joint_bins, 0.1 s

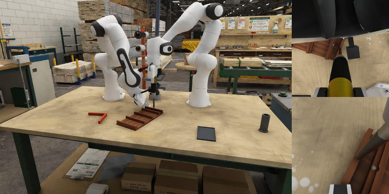R joints 8 27 45 147 131 20 -184, 254 -2 40, -10 67 -74, 99 16 0, 0. L joints 51 -21 3 158 2 43 -38, 277 54 229, -1 0 -100, -100 0 1, 35. Camera 1548 340 538, -92 -25 -31, -25 97 -2

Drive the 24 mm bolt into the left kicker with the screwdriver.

128 128 128 128 128 128 128 0 128 128 128 128 128 128 128 87
